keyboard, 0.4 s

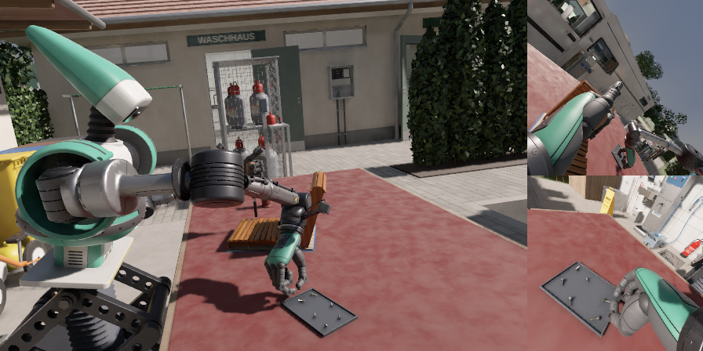R 34 459 754, 21 95 -23, -72 0 -69, 0, tips 18 36 106, 18 59 108, 7 44 74, -10 40 66, -21 39 60. L -61 246 1169, 12 -8 -99, -98 12 -13, 0, tips 67 -95 79, 22 -46 80, 5 -43 78, -11 -36 74, -29 -43 75. Base. Camera 481, -2 22 97, 100 9 0

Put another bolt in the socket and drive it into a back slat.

R> d6 f13 s6 L> r19
